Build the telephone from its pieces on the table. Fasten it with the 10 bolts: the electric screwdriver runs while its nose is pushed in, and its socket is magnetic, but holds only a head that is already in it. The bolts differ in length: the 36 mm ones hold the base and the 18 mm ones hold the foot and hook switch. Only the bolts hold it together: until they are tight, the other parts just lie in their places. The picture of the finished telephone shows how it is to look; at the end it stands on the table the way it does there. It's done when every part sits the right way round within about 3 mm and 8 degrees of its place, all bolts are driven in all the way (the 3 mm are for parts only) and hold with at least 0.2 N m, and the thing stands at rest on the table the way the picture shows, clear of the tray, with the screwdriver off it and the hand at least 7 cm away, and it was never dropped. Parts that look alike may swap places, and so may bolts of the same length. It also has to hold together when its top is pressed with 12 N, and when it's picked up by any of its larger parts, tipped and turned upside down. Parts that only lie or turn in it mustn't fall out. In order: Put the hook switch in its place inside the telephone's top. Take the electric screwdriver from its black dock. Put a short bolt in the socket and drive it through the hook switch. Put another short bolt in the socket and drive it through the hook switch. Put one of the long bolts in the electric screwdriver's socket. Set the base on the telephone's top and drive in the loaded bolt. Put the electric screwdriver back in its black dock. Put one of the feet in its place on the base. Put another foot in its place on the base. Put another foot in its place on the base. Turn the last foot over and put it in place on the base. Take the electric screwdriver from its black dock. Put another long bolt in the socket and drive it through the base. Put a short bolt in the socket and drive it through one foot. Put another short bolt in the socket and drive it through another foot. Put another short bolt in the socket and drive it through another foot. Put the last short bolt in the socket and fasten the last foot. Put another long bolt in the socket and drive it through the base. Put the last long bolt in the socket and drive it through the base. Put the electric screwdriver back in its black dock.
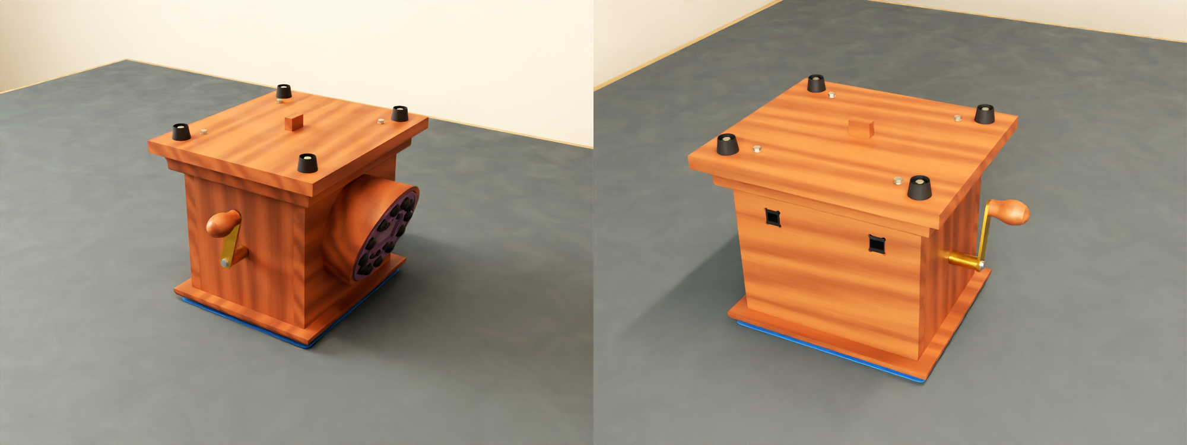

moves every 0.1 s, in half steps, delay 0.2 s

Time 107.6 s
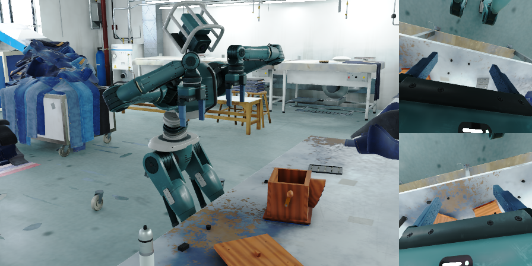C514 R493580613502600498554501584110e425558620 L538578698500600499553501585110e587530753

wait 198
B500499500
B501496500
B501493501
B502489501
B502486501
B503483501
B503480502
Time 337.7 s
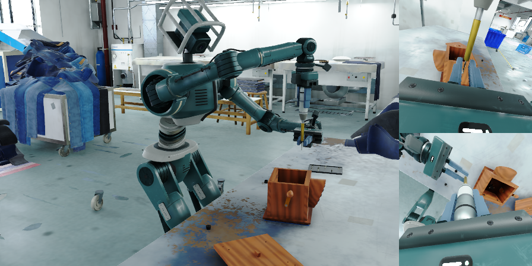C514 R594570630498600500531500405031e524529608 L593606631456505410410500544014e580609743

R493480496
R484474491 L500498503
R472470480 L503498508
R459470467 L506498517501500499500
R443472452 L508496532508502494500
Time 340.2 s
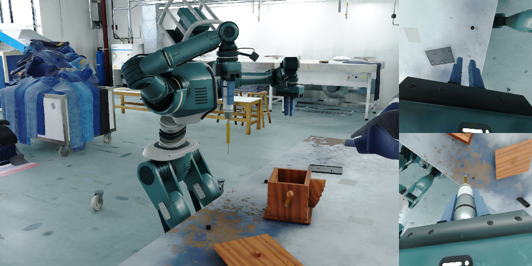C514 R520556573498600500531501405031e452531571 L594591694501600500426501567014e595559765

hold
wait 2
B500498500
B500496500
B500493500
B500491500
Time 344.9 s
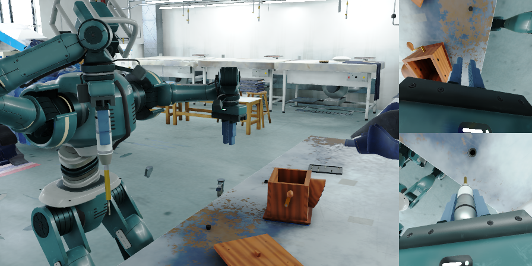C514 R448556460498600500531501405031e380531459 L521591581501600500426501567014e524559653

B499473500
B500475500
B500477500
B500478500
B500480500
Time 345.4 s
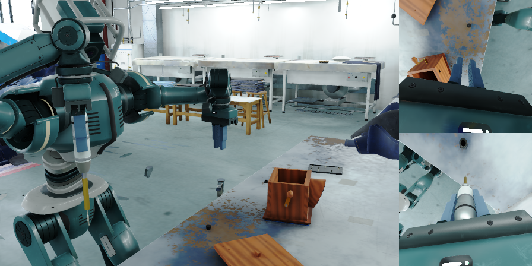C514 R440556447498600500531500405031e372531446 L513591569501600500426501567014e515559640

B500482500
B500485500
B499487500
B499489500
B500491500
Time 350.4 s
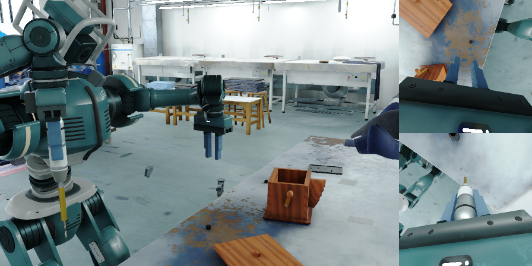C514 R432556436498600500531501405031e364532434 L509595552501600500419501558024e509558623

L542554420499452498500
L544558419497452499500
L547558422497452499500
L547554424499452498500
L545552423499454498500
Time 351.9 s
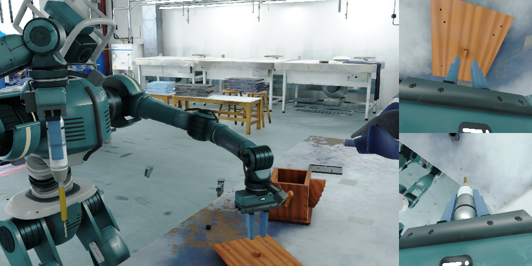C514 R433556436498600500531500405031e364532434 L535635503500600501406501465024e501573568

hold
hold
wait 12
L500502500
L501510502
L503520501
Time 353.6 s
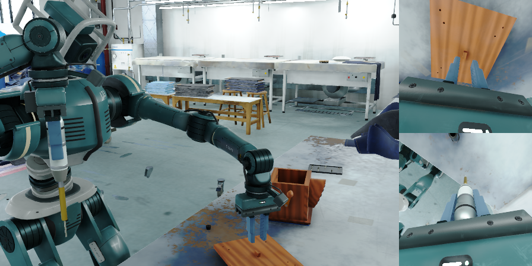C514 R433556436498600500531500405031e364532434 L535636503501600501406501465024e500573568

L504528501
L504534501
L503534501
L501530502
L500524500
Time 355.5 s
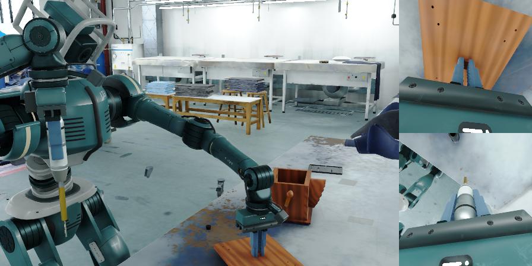C514 R432556436498600500531500405031e364532434 L536648503501600501406501465008e497578565

hold
hold
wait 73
L500498500
L500494500
L500484500
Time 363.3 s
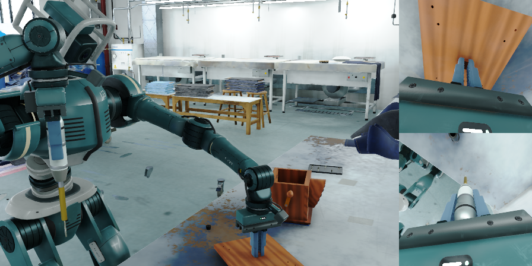C514 R432556436498600500531500405031e364532434 L536648503501600501406501465007e497578565

L500470500
L499454504498500501500
L496440514
L494428525
L490422537
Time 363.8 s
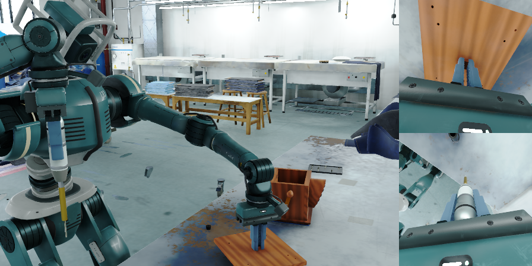C514 R433556436498600500531501405031e364532434 L536642504501600501406501465007e499576567

L488418551
L488416562
L488414568
L487418570501502502500
L486426575501506502500
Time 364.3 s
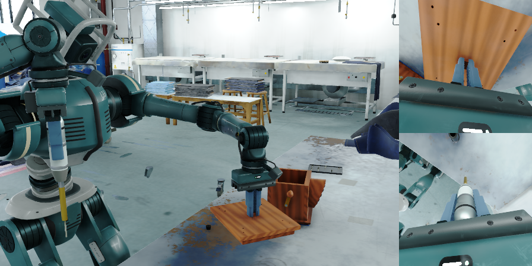C514 R433556436498600500531501405031e364532434 L533622516501600501406501465007e508569585

L489440582501510502500
L488454591500516500500
L484472599500524500500
L481488602500530500500
L480498607501532502500
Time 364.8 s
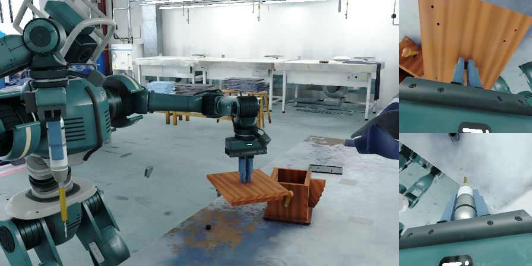C514 R433556436498600500531501405031e364532434 L530606538501600501403501474007e511563607

L481502608501534502500
L481502608501536502500
L480502607501536502500
L482502606500534500500
L484502599500532500500
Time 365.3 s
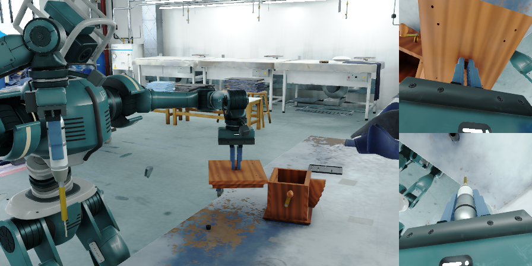C514 R433556436498600500531501405031e364532434 L525607566501600500400501504007e505563634

L485500584500526500500
L488500563501520502500
L494500542500514500500
L496500525500508500500
hold
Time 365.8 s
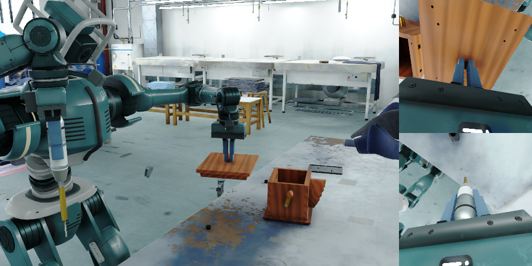C514 R433556436498600500531500405031e364532434 L522608588501600500404501529007e493561654

hold
hold
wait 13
L508496499
L523494500
L544494499
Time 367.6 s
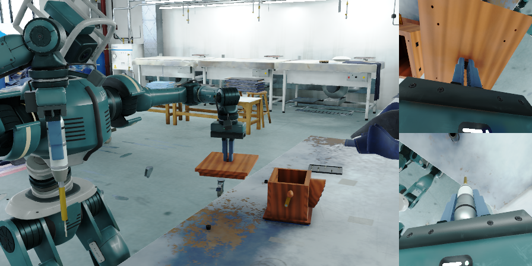C514 R433556436498600500531500405031e364532434 L521608590501600500405501531007e491560657

L561494500
L574496499
L580496499
L584496498
L582496499
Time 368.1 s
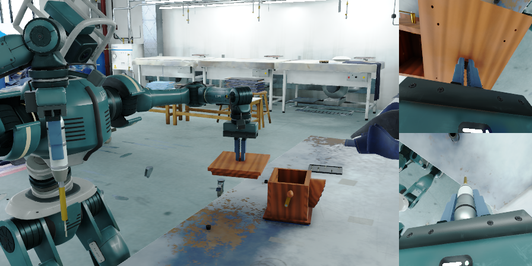C514 R433556436498600500531500405031e364532434 L534608590501600500405501531007e495561652

L580494499
L577492502
L577492502
L578494504
L575498503502500499500
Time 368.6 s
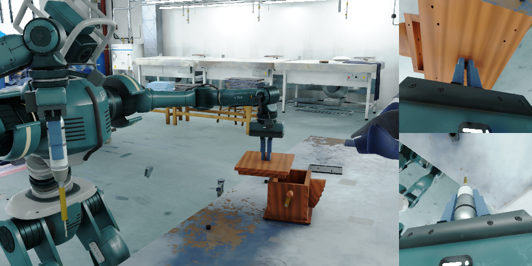C514 R433556436498600500531500405031e364532434 L555608590500600500405500531007e502562640

L566506502
L546512499502500499500
L525520498503500501500
L508522497
L500518500
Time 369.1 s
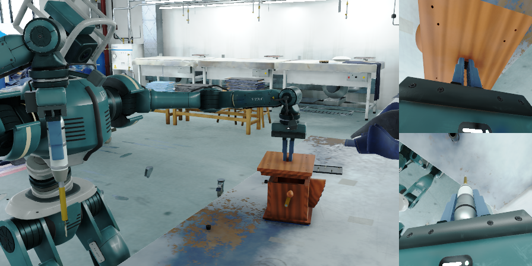C514 R433556436498600500531500405031e364532434 L573609590500600501405500530007e508562624

L500510500
L500504500
hold
hold
hold
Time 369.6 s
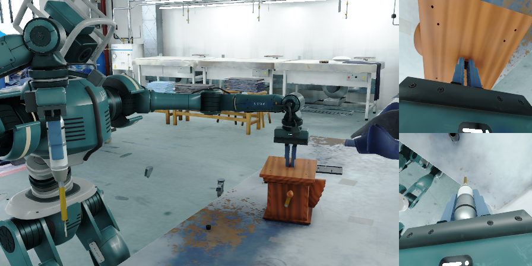C514 R433556436498600500531500405031e364532434 L574614590500600502405499530007e509563622

hold
L500500500
hold
L499500498
hold
L498498494
L499498490
L499498490
L499498492500500500500
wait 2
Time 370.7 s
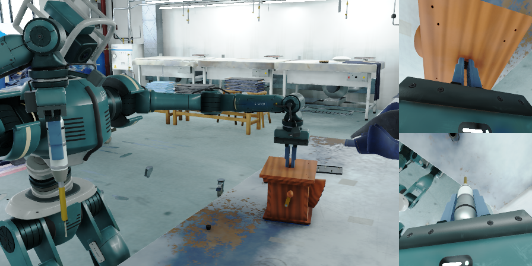C514 R433556436498600500531500405031e364532434 L574614589499600502405498531007e509563621

L502498493
L504500494
L507500495
L511500496
L510500499499500496500
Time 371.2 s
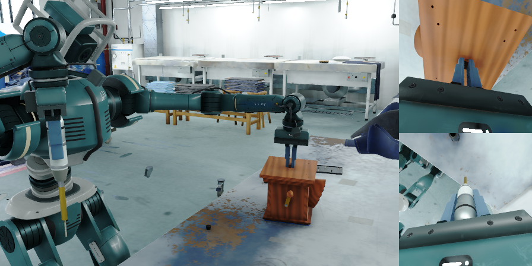C514 R432556436498600500531500405031e364532434 L574614589499600503405498531007e509563620

L506500500
L504500501497500497500
L504502501497500497500
L502502499
L500502500
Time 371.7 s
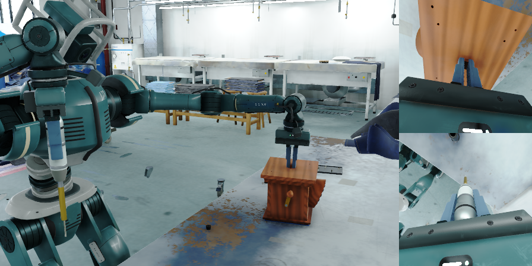C514 R432556436498600500531500405031e364532434 L575614588499600501405499531007e509563620

hold
L500500500
hold
hold
hold
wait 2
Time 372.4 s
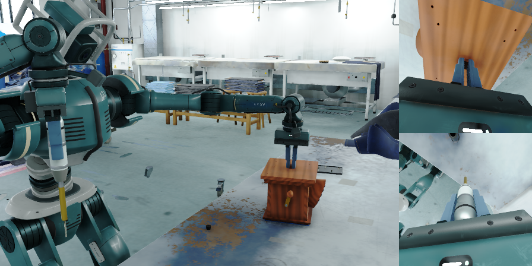C514 R433556436498600500531500405031e364532434 L574615588501600500405500531007e509564622

hold
hold
hold
hold
hold
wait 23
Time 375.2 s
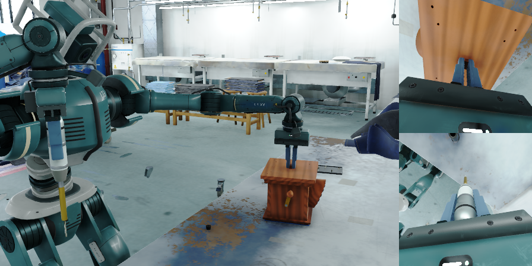C514 R433556436498600500531500405031e364532434 L574615588501600500405500531007e509564622

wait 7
L500504500500500500518
hold
L498504501
hold
hold
hold
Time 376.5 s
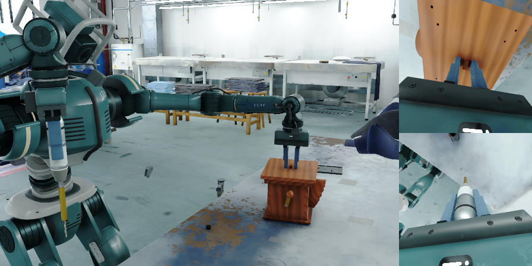C514 R433556436498600500531500405031e364532434 L574615588501600500405501531026e509564622

L500500500
L500498500
L503496501
L503486501
L500476500
L495464498
L487454494
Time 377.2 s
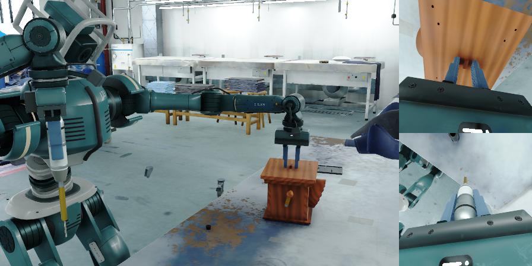C514 R433556436498600500531500405031e364532434 L575614589501600501405500531025e509563622

L473444488
L457440481
L443444478
L438452473e490482533
L440462474
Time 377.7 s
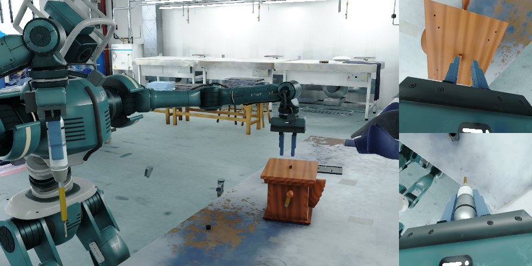C514 R433556436498600500531501405031e364532434 L569602586501600501405501531025e508559625

L445470477
L460478482
L475484490
L487492494
hold
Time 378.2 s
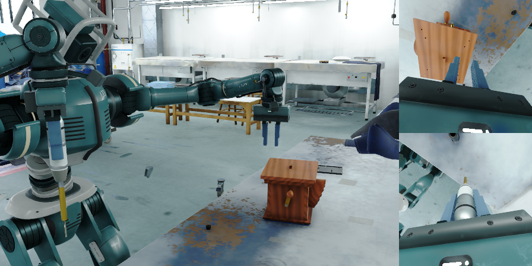C514 R432556436498600500531500405031e364532434 L555592580501600501405501531025e506556632

hold
hold
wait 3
B500503500
B500506501
B500510501
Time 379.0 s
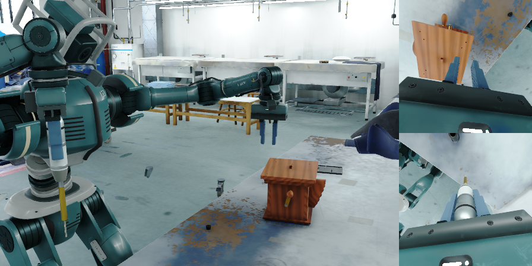C514 R433556436498600500531500405031e364532434 L553591579501600501405500531025e506556632

B501514502
B501518502
B501521502
B501524502
B501527503
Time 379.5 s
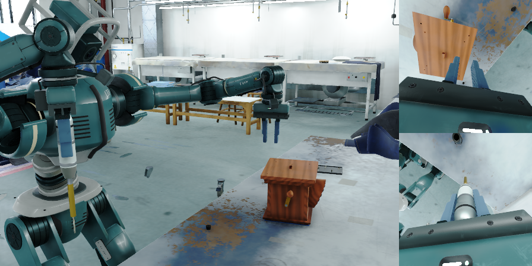C514 R436556441498600500532501405031e368532439 L557591585501600501405500530025e509556637

B501530503
B501533504
B501535504
B501537504
B501538504
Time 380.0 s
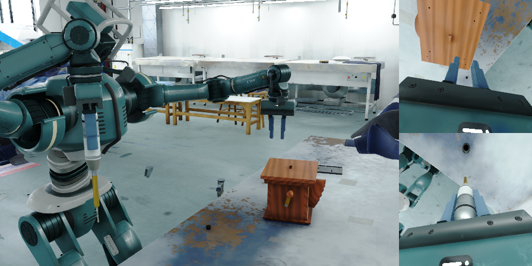C514 R446556454498600500533501406031e377532451 L564591599501600501404500529025e516556651

B502539504
B502540504
B501540504
B501541505
B501540505
